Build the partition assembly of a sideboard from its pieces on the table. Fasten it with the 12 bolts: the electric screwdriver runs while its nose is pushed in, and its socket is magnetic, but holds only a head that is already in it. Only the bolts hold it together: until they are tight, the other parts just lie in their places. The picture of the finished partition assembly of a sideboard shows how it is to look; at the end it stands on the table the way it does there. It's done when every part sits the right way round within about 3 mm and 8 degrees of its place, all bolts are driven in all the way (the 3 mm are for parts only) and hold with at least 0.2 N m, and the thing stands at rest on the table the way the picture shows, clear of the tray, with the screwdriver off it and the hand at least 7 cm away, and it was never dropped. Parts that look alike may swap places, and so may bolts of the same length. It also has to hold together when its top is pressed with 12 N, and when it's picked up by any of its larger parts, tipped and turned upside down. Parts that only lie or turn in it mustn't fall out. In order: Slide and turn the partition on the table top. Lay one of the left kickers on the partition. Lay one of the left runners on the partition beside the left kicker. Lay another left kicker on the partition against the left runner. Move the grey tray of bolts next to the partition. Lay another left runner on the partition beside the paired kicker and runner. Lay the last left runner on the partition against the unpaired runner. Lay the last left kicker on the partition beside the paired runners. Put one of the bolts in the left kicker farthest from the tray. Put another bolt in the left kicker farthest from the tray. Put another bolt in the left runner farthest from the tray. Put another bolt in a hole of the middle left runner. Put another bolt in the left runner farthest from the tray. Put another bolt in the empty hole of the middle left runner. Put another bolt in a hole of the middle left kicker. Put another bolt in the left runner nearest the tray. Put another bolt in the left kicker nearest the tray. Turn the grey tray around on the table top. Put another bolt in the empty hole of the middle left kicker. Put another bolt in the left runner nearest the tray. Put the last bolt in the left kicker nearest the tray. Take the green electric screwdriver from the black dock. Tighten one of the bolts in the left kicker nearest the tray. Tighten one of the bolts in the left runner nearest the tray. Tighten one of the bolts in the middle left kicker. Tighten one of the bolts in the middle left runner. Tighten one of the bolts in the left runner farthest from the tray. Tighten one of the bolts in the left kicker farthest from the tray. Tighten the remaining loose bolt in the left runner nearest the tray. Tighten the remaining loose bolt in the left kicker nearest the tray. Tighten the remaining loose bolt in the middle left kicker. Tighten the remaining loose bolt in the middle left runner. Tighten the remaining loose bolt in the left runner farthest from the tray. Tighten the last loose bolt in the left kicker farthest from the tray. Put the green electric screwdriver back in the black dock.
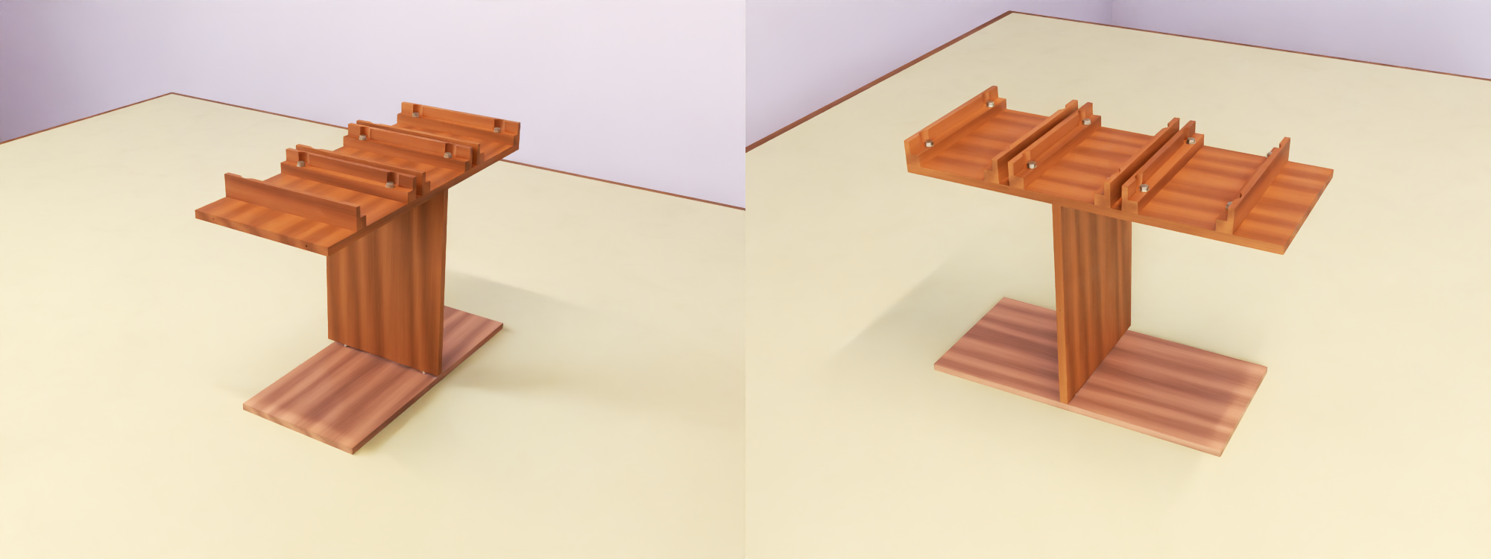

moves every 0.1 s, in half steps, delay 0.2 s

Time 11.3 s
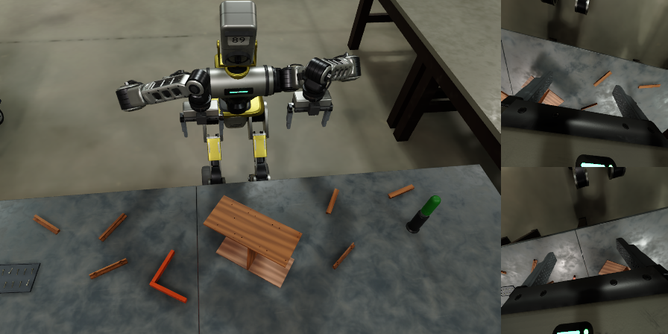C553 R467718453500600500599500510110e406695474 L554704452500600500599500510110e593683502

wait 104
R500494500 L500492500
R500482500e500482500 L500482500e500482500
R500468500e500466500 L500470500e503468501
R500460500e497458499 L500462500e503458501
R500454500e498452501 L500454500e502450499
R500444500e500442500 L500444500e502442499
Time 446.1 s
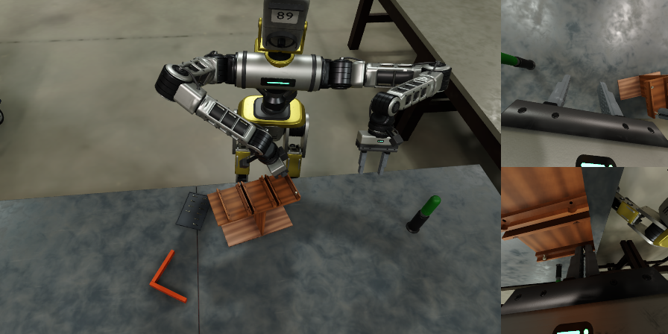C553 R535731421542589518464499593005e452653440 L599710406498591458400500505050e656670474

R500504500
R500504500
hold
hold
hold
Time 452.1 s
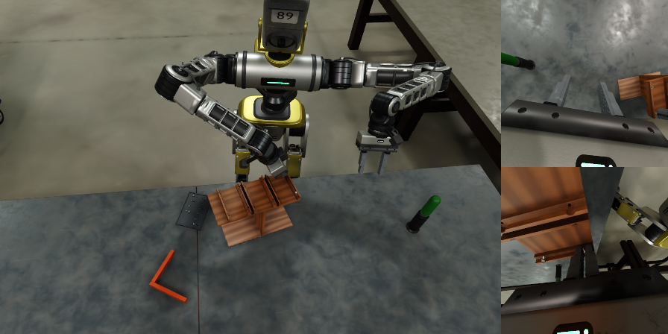C553 R535732422542589518464499593005e452653440 L599710406498591458400500505050e656670474

R499496498
hold
R502502499
R500504500
R500506500
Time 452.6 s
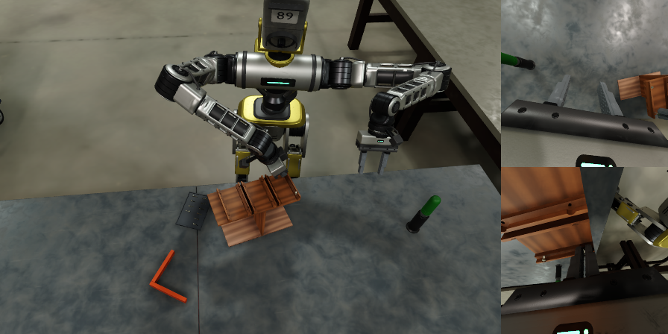C553 R535731422542589518464499593005e452653440 L599710406498591458400500505050e656670474

hold
hold
hold
hold
hold
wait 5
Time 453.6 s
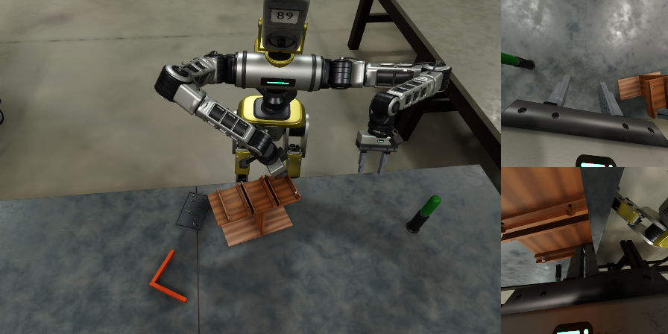C553 R535732422542589518464499593005e452654440 L599710406498591458400500505050e656670474

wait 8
R500504500
hold
hold
hold
hold
hold
R500502500
R500498500
R500496500
R500498500
R500502500
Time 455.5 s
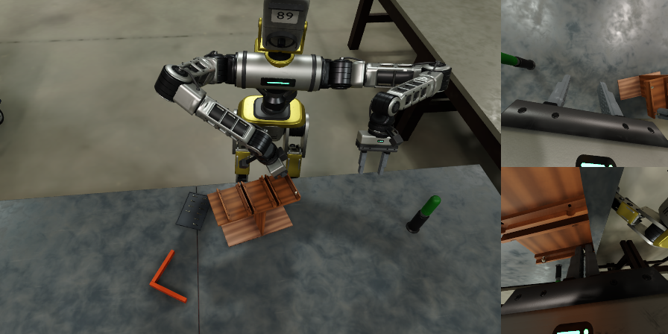C553 R535731422542589518464499593005e452653440 L599710406498591458400500505050e656670474

R498504501
R498504501
hold
hold
hold
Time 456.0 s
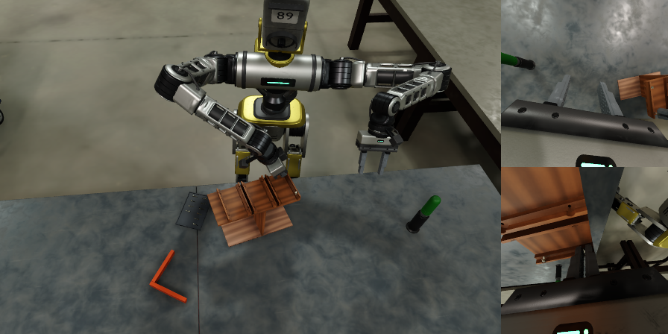C553 R535732422543589517464499593005e452653440 L599710406498591458400500505050e656670474

hold
hold
hold
hold
hold
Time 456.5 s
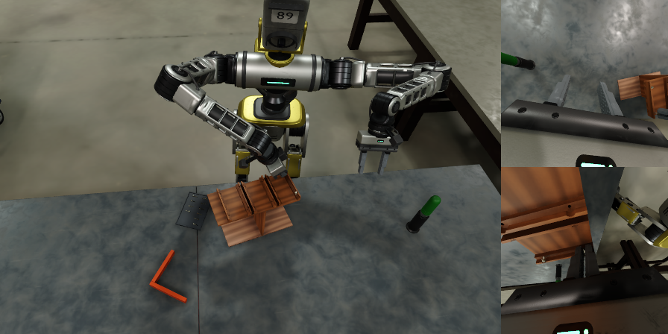C553 R535732422543589517464499593005e452653440 L599710406498591458400500505050e656670474

hold
hold
hold
hold
hold
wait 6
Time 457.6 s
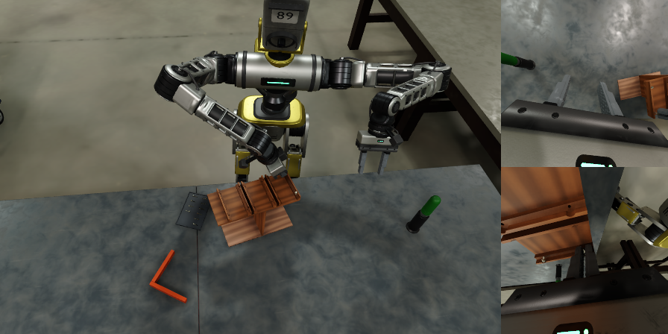C553 R535732422543589517464499593005e452653440 L599710406498591458400500505050e656670474

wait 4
R501502502
R501498502
R500496500
R502496499
hold
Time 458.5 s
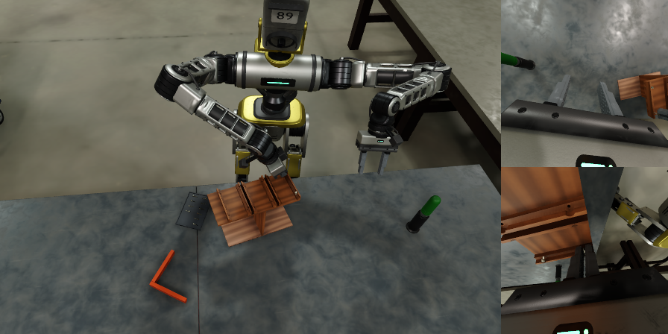C553 R535731422542589518464499593005e452653440 L599710406498591458400500505050e656670474

R501502497
R501504497
R501504497
R501504497
hold
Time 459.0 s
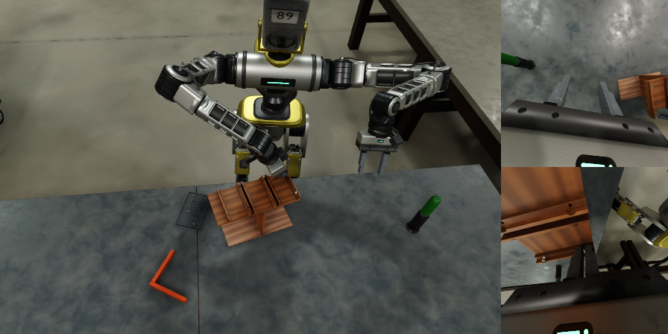C553 R535731422542589518464499593005e452653440 L599710406498591458400500505050e656670474

hold
hold
hold
hold
hold
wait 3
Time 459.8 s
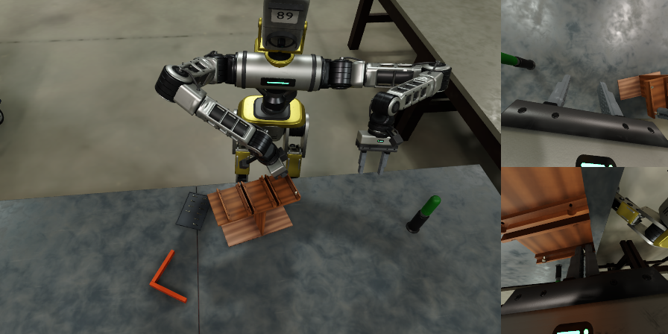C553 R535732421542589518464498593005e452654440 L599710406498591458400500505050e656670474

hold
hold
hold
hold
hold
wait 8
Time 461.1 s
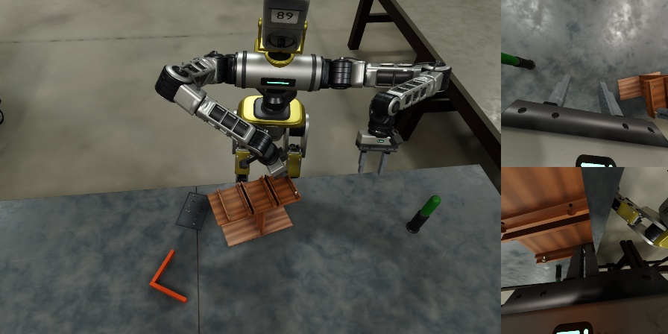C553 R535732421542589518464498593005e452654440 L599710406498591458400500505050e656670474

R500500500
R499498498
hold
R498498501
R498500501
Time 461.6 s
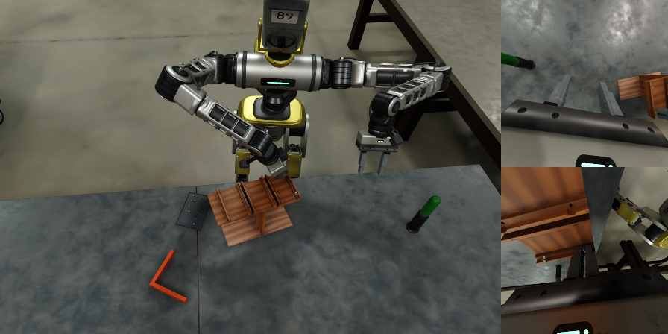C553 R535731421542589518464499593005e452653440 L599710406498591458400500505050e656670474

hold
R500504500
R500504500
R498504501
hold
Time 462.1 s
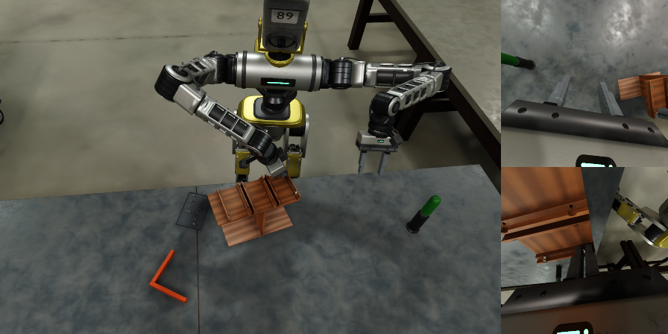C553 R535731421542589517464499593005e452653440 L599710406498591458400500505050e656670474

hold
hold
hold
hold
hold
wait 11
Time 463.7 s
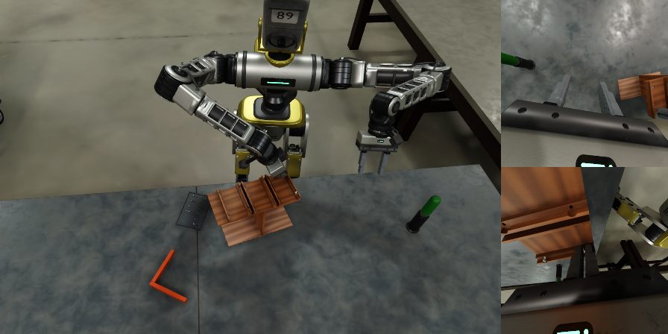C553 R535732421543589517464499593005e452654440 L599710406498591458400500505050e656670474

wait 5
R500502500
R502498499
R503496501
R504498500
R504502500
hold
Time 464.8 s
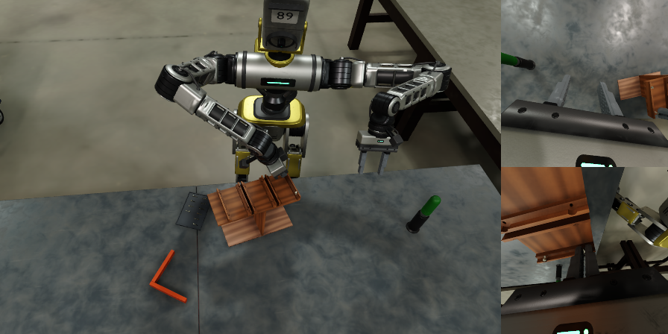C553 R535731421542589518464499593005e452653440 L599710406498591458400500505050e656670474

R500504500
hold
R499504503
hold
hold
hold
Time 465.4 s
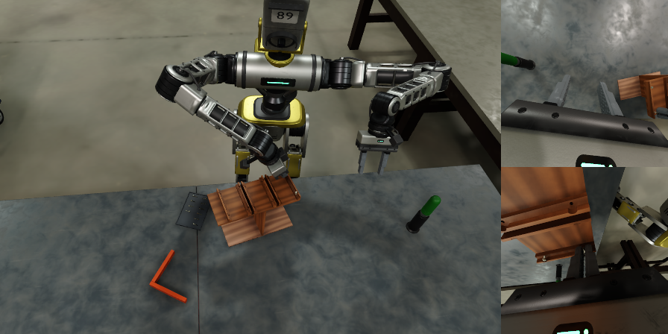C553 R536731421543589517464499593005e453654440 L599710406498591458400500505050e656670474

hold
hold
hold
hold
hold
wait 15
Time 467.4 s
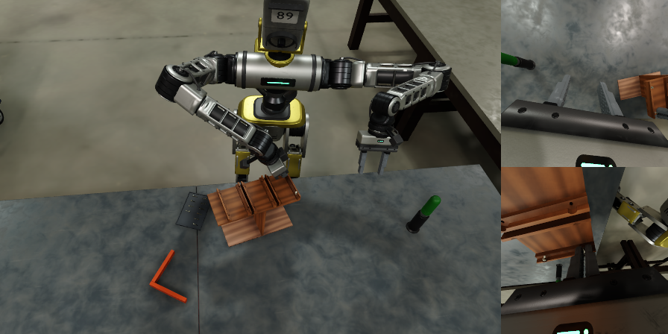C553 R536731421543589517464499593005e453653440 L599710406498591458400500505050e656670474

hold
R500500500
R500498500
R501496502
R499498503
R499502503
R498504501
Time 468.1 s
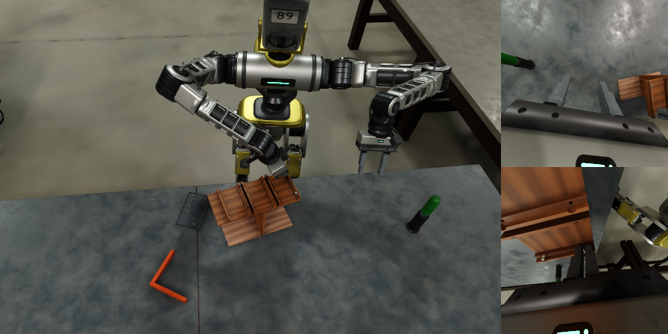C553 R536731422542589518464499593005e453653440 L599710406498591458400500505050e656670474

R500504500
R499504498
hold
hold
hold
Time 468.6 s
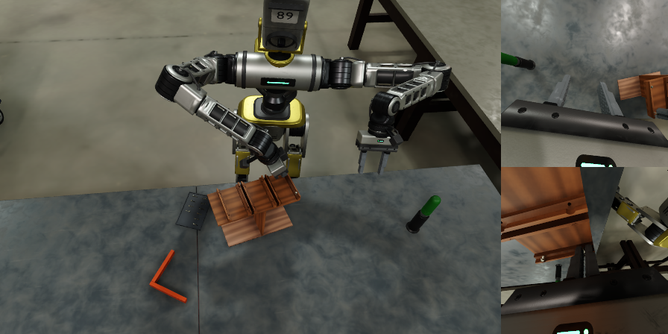C553 R536732422542589518464499593005e453653440 L599710406498591458400500505050e656670474

hold
hold
hold
hold
hold
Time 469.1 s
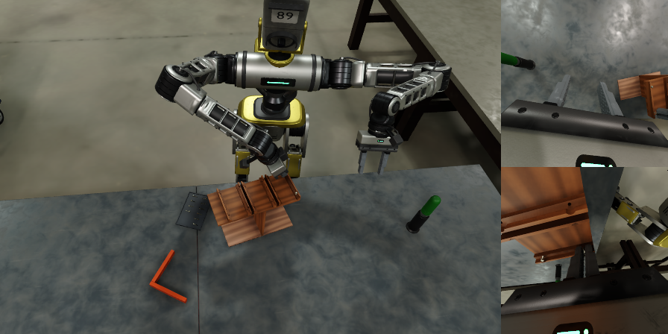C553 R536732422543589518464499593005e452654440 L599710406498591458400500505050e656670474

hold
hold
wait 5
R500500500
R500496500
R500492500
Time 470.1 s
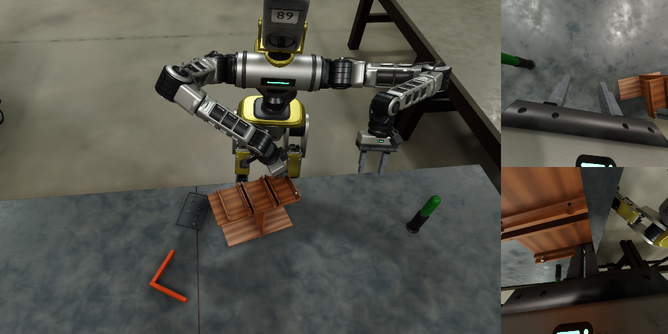C553 R536732422543589518464499593005e452654440 L599710406498591458400500505050e656670474

R501492502
R501494502
hold
hold
hold
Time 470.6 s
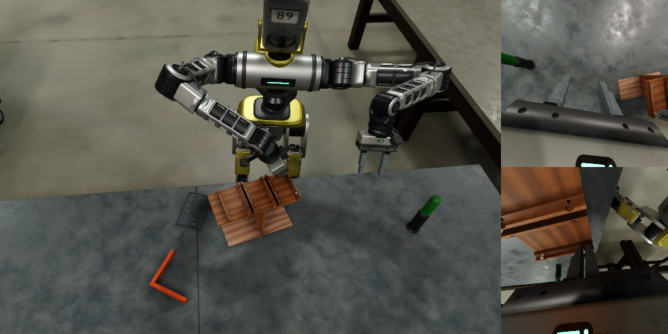C553 R536730422542589518464499593005e452653441 L599710406498591458400500505050e656670474

hold
hold
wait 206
R499502498504498500500
R497504499511494504500
R496506500511494506500
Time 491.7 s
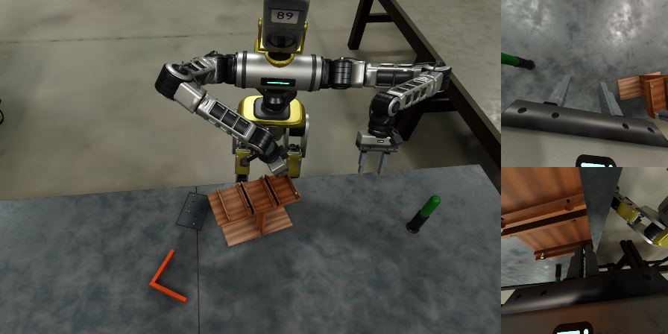C553 R536730422542589518464498593005e452653441 L599710406498591458400500505050e656670474

R498504501
R498504501
R500504500
R500504500
R502504499
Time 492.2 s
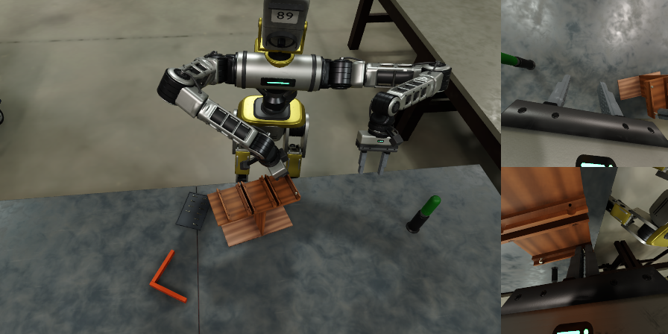C553 R535731422539589524461492592005e454655439 L599710406498591458400500505050e656670474

R502504499
hold
hold
hold
hold
hold
